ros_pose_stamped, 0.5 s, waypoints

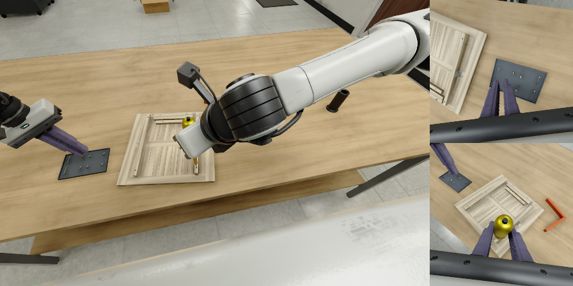R 411 -11 188, 52 30 -80, 50 -87 0, 32. L 522 333 72, -1 -27 -96, -38 89 -25, 9. Base. Head -12 55. Camera 141 -15 540, 56 -12 -82, -21 -98 0
right_pose: {position: {x: 0.4109, y: -0.0112, z: 0.1884}, orientation: {x: -0.918, y: -0.244, z: -0.303, w: 0.081}}
right_gripper: {position: 0.0324}
left_pose: {position: {x: 0.5217, y: 0.3332, z: 0.0723}, orientation: {x: 0.191, y: -0.972, z: 0.135, w: 0.029}}
left_gripper: {position: 0.0093}
base: {forward: 0.0000, left: 0.0000, turn_left: 0.000}
head: {pan: -0.210, tilt: 0.959}

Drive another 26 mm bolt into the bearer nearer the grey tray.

right_pose: {position: {x: 0.4107, y: -0.0112, z: 0.1894}, orientation: {x: -0.918, y: -0.244, z: -0.303, w: 0.081}}
right_gripper: {position: 0.0000}
left_pose: {position: {x: 0.5360, y: 0.4136, z: 0.0508}, orientation: {x: -0.003, y: -0.998, z: -0.065, w: 0.000}}
left_gripper: {position: 0.0097}
